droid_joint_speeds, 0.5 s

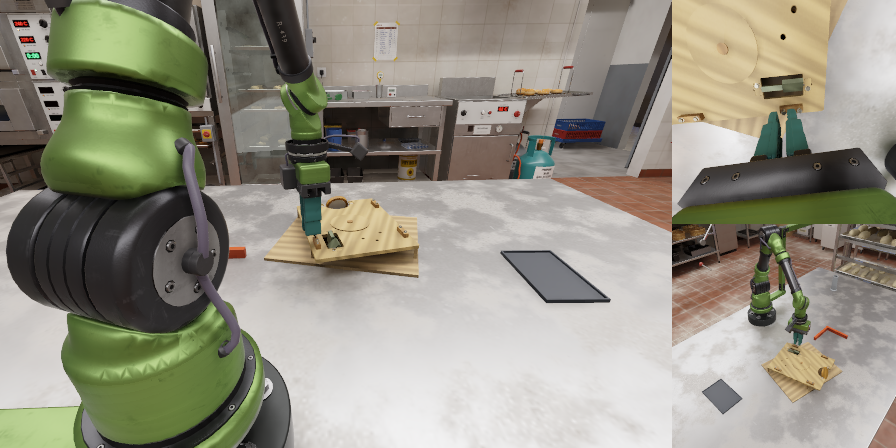R joints 19 19 5 120 -15 49 -133, 339 -91 70, 0 0 -100, -96 -29 0, 12. Camera -174 -122 314, 90 -2 -43, -3 -100 -1

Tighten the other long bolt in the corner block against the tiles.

[0.00, 0.02, 0.00, 0.01, 0.01, -0.03, 0.01, 0.87]
